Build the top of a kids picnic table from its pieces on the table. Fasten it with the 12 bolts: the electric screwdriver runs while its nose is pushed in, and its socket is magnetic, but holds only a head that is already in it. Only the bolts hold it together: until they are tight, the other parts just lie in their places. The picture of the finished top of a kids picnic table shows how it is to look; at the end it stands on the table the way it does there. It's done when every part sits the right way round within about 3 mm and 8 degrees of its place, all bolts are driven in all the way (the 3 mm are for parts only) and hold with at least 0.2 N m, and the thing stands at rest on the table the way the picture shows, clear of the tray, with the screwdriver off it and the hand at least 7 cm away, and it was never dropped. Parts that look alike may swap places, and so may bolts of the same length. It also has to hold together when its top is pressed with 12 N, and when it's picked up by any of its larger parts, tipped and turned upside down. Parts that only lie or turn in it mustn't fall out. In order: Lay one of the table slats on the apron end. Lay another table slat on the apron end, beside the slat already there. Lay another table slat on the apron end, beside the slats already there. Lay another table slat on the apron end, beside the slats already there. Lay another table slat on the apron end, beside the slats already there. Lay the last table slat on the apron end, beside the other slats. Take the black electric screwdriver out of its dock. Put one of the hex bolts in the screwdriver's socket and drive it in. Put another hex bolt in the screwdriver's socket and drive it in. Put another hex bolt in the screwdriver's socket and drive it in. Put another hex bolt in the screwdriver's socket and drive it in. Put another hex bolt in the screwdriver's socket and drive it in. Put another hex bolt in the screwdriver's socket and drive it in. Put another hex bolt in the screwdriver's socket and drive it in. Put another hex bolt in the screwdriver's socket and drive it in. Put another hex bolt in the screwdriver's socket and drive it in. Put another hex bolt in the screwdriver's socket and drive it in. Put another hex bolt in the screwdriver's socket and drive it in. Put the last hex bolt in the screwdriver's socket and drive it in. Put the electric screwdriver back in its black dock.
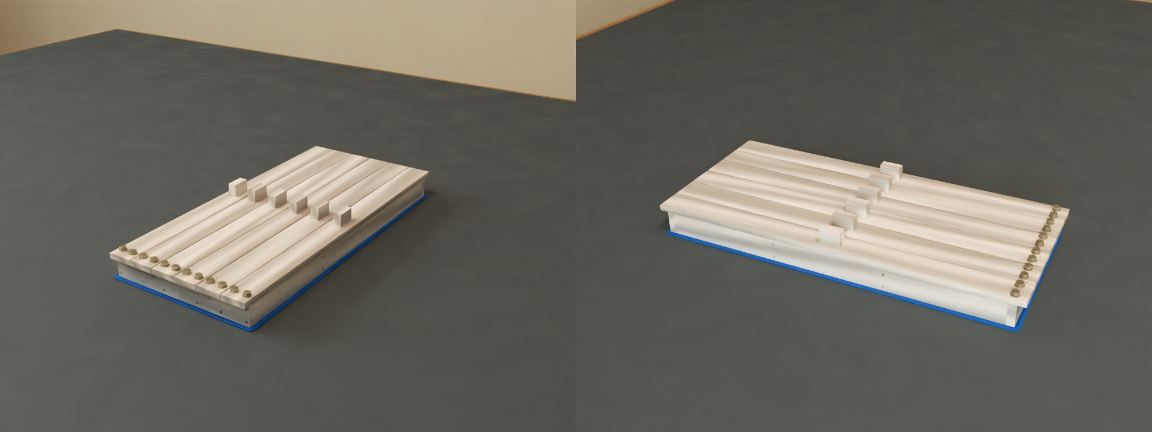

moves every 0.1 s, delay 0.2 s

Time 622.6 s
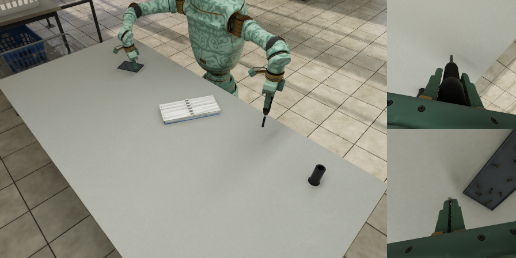C545 R408733621508600505452500587002e406669690 L576683467503600498546500589034e593653533

R508498486495464503500
R508498485495465502500
R508498484494466502500
R509497482492467502500
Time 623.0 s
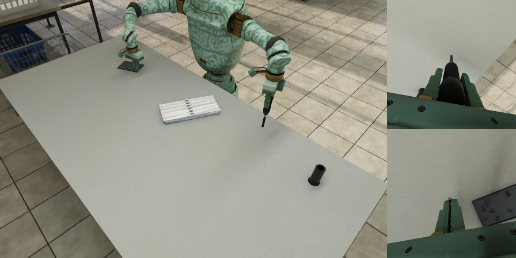C545 R412733614501600501410501544002e406666684 L576683467503600498546500589034e593653533

R512496478487469501500
R515496474482471499500
R518495471478473497500
R519494468475475495500
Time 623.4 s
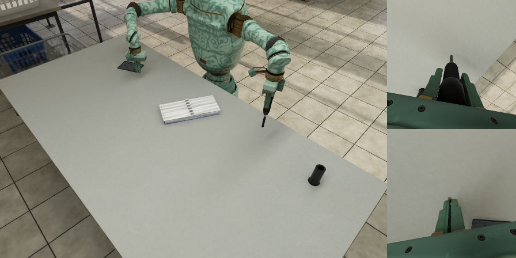C545 R415732606500599489400501503002e407666682 L576684467503600498546500589034e593653533

R520494467474476492500
R521493468475476489500
R523491469476477487500
R522491471478478486500
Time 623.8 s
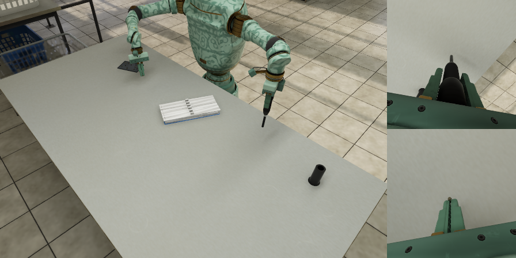C545 R423730592516590460407501464002e407673686 L576683467503600498546500589034e593653533

R521491473480479485500
R520492476482480485500
R517493480485483487500
R513494486489488490500
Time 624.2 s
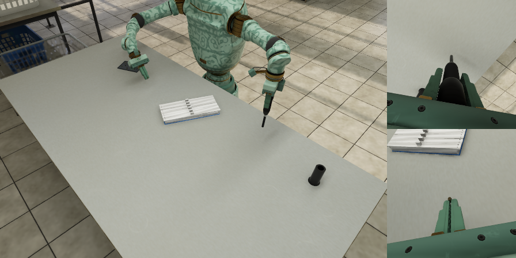C545 R432726579548568445424501435002e410683681 L576683467503600498546500589034e593653533

R507496492494493494500
R503498497497497498500
hold
R500499501500500500500
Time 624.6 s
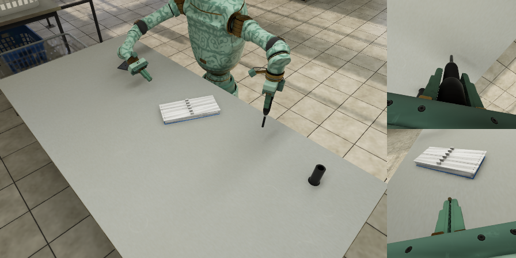C545 R438724572568550447439499421002e415689672 L576683467503600498546500589034e593653533

R500499501
hold
hold
hold
hold
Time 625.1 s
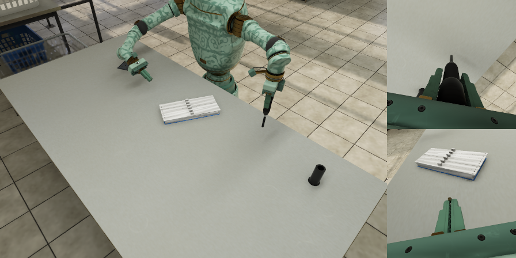C545 R438724572568550447439499421002e415689672 L576684467503600498546500589034e593653533

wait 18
L498498502
L494498505500501500500
L486498511
L478497518500502500500
L469496524500503500500
L462496529501503500500
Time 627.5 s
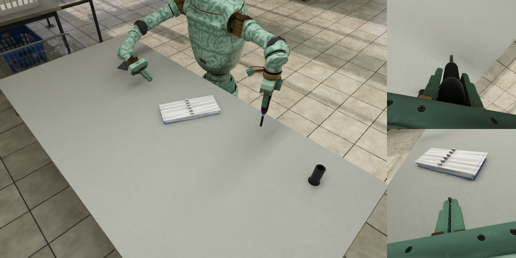C545 R438724572568550447439499421002e415689672 L573683469503600498547500588034e595654534

L459496532501504501500
L459497533501504501500
L460497532501504500500
L462497530501503500500
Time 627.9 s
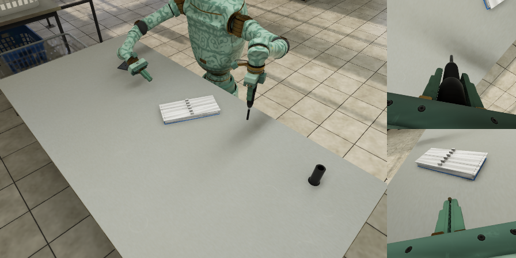C545 R438724572568550447439499421002e415689672 L556682482503600497552501586034e598654535

L462497530500503501500
L461497532500504501500
L460497532500504500500
L460497531501504500500
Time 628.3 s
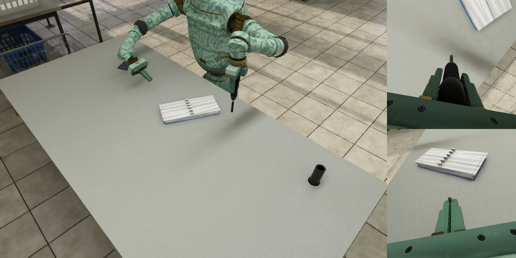C545 R438724572568550447439499421002e415689672 L542682494503600497555500583034e596653534

L460498529501504500500
L459497530500504501500
L458497532500504501500
L459496533500503500500
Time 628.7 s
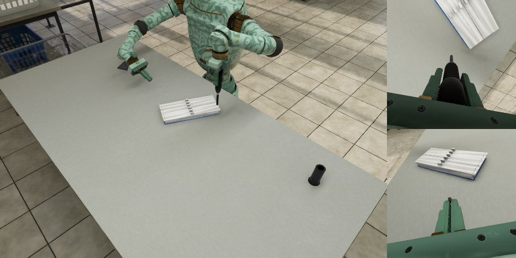C545 R438724572568550447439499421002e415689672 L525682507503600498560500580034e588651531

L460496531500503500500
L462496529500504501500
L462496528501504501500
L462495529500504500500
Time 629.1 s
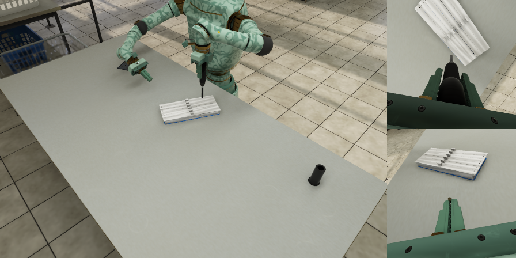C545 R438724572568550447439499421002e415689672 L507681520503600497564500577034e575648529

L460496531500504500500
L459497531500504501500
L460498531500503501500
L461498530500503501500
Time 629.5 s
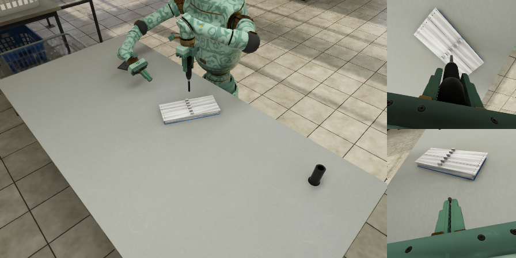C545 R438724572568550447439499421002e415689672 L491680533503600497569500573034e559645530

L462497530500504500500
L461496531500504500500
L460495531500504501500
L461496529500503501500
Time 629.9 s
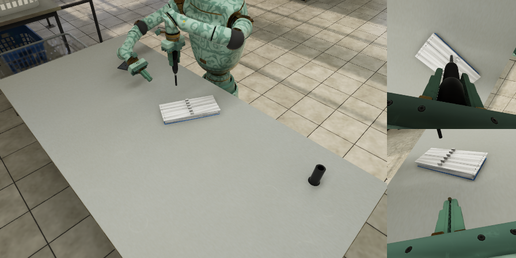C545 R438724572568550447439499421002e415689672 L472679547503600497573499568034e538641536

L461496529500503501500
L460496530499504501500
L460496530499504501500
L463499528500503501500
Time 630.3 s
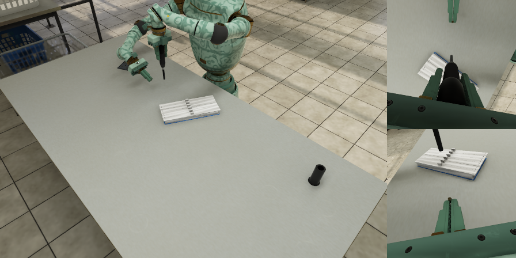C545 R438724572568550447439499421002e415689672 L457678558503600498576499565034e525640543

L470502523500503501500
L479505516
L489505509e489509509
L496505503
